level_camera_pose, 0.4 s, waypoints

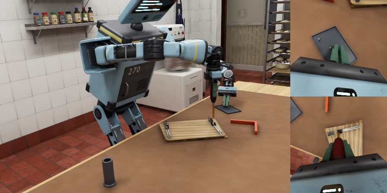R 323 404 1337, 1 100 1, 5 1 -100, 30. L 464 567 1611, -28 70 -66, -92 0 39, 6. Base. Camera 1352, -2 29 96, 100 6 0
R581601584501600501505501400030 L616642653472570434408500539006 B500500500

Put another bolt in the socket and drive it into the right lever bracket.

R581601584501600501505501400000 L616643653468558425408500539000
